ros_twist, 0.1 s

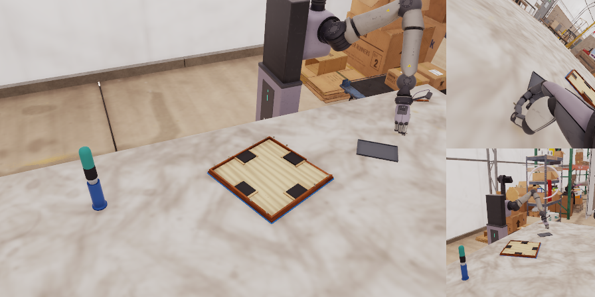R 151 -570 21, 18 -11 -98, -74 -67 -6, 0, tips 15 34 90, 16 45 91, 6 37 57, -8 35 50. Base. Camera -943 -1497 914, 27 74 -61, 94 -35 0

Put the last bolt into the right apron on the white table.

twist: {linear: {x: 0.119, y: 0.046, z: 0.001}, angular: {x: 0.01, y: 0.02, z: 0.91}}
gripper: {position: 0.000}
thumb: {thumb_x: 0.000, thumb_y: 0.000, thumb_z: 0.000}
index: {index_x: 0.000, index_y: 0.000, index_z: 0.000}
middle: {middle_x: 0.000, middle_y: 0.000, middle_z: 0.000}
ring: {ring_x: 0.000, ring_y: 0.000, ring_z: 0.000}
cmd_vel: {linear: {x: 0.000, y: 0.000}, angular: {z: 0.00}}
